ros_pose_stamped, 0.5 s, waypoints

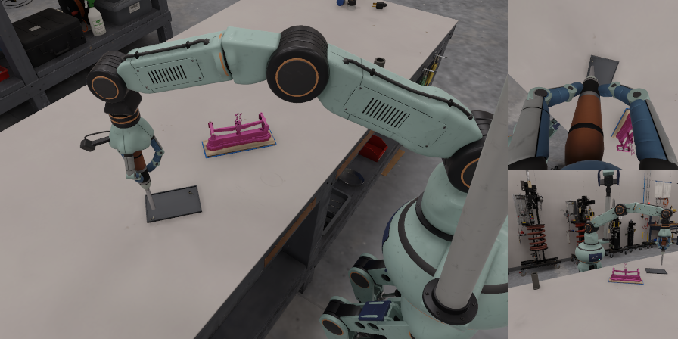R 573 331 185, -1 1 -100, 56 -83 -1, 22, tips 0 -25 144, 15 7 142, -14 7 142. Base. Camera -14 659 836, 42 -54 -73, -79 -61 -1
pose: {position: {x: 0.5730, y: 0.3306, z: 0.1851}, orientation: {x: -0.956, y: -0.294, z: 0.002, w: 0.005}}
gripper: {position: 0.0224}
thumb: {thumb_x: 0.0000, thumb_y: -0.0251, thumb_z: 0.1444}
index: {index_x: 0.0149, index_y: 0.0072, index_z: 0.1424}
middle: {middle_x: -0.0144, middle_y: 0.0068, middle_z: 0.1417}
base: {forward: 0.0000, left: 0.0000, turn_left: 0.000}

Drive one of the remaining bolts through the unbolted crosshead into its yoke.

pose: {position: {x: 0.5744, y: 0.3330, z: 0.1863}, orientation: {x: -0.939, y: -0.343, z: 0.004, w: 0.009}}
gripper: {position: 0.0080}
thumb: {thumb_x: 0.0000, thumb_y: 0.0029, thumb_z: 0.1284}
index: {index_x: 0.0017, index_y: -0.0085, index_z: 0.1314}
middle: {middle_x: 0.0026, middle_y: -0.0132, middle_z: 0.1257}
base: {forward: 0.0001, left: 0.0000, turn_left: 0.000}
